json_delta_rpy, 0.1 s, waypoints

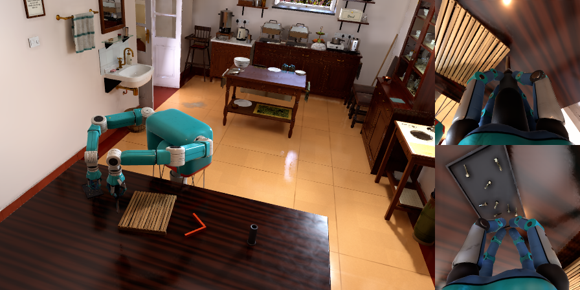R 529 -157 811, -1 1 -100, -19 98 1, 12, tips 0 -13 123, 13 0 123, 0 12 123, -13 0 123. L 586 193 1000, 0 -2 -100, 83 56 -2, 22, tips 0 19 122, 18 0 123, 0 -17 122, -18 0 122. Base. Camera 1261 1415 2069, -66 -57 -49, -69 72 8

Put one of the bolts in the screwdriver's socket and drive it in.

{"right": {"position": {"x": -0.7, "y": 1.7, "z": -3.6}, "rotation": {"roll": 0.0, "pitch": 0.1, "yaw": 3.5}, "thumb": {"thumb_x": 0.0, "thumb_y": 0.2, "thumb_z": 0.1}, "index": {"index_x": -0.3, "index_y": 0.0, "index_z": 0.2}, "middle": {"middle_x": 0.0, "middle_y": 0.3, "middle_z": 0.1}, "ring": {"ring_x": 0.2, "ring_y": 0.0, "ring_z": -0.6}}, "left": {"position": {"x": -0.1, "y": -0.9, "z": 0.9}, "grip": 0.06, "thumb": {"thumb_x": -2.0, "thumb_y": -23.5, "thumb_z": -14.5}, "index": {"index_x": -23.0, "index_y": 6.0, "index_z": -13.0}, "middle": {"middle_x": -10.0, "middle_y": 23.0, "middle_z": -14.0}, "ring": {"ring_x": 33.9, "ring_y": 5.0, "ring_z": -25.9}}, "base": {"forward": -0.1, "left": 0.0, "turn_left": 0.0}}
